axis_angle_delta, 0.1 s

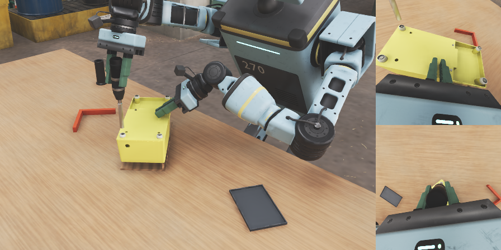R 684 -70 282, 34 10 -93, 28 -96 1, 32. L 531 -88 126, 58 -58 -57, -71 -71 0, 8. Base. Camera 1160 668 656, -61 -61 -51, -71 70 0

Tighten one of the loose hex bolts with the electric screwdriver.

right position: 0.1 0.0 -0.9; rotation: 0.12 0.81 -0.57 0.1; gripper: 0.0
left position: 0.1 0.1 -0.9; rotation: 0.67 0.73 0.14 1.3; gripper: 0.9
base: 0.0 0.0 0.0
